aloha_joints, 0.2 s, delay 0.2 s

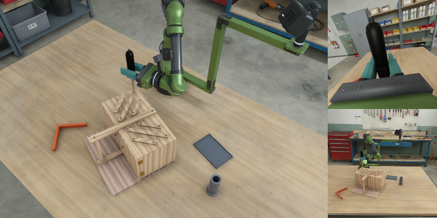R joints -41 13 0 123 -123 144 -96, 288 6 1065, 18 -98 -1, -98 -18 0, 34. Camera 813 622 1745, -50 -41 -76, -63 77 0
[-0.719, 0.230, 0.008, 2.148, -2.148, 2.506, -1.673, 0.36]

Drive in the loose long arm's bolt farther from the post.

[-0.719, 0.239, 0.007, 2.149, -2.149, 2.508, -1.666, 0.00]
